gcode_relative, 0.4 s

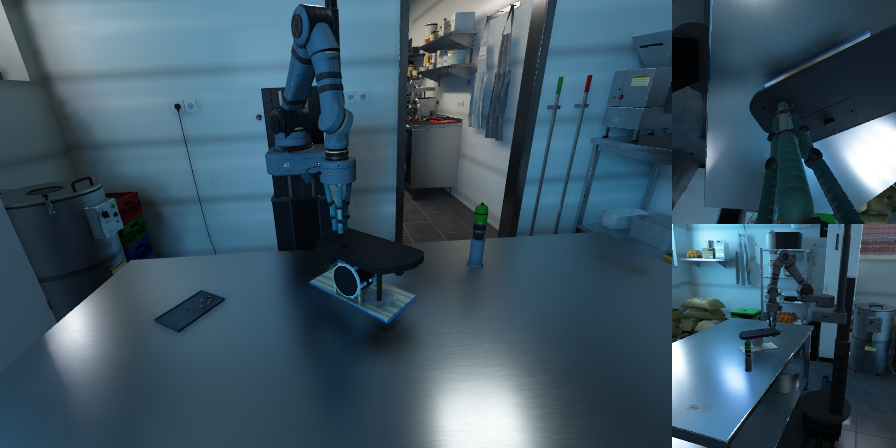R 424 146 154, 0 0 -100, 48 88 0, 17. Base. Camera 1293 115 512, -93 2 -37, 4 100 -5

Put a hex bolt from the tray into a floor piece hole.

G91 G1 X-0.4 Y-0.2 Z-7.0 A0.0 B0.0 C0.0 S17.1
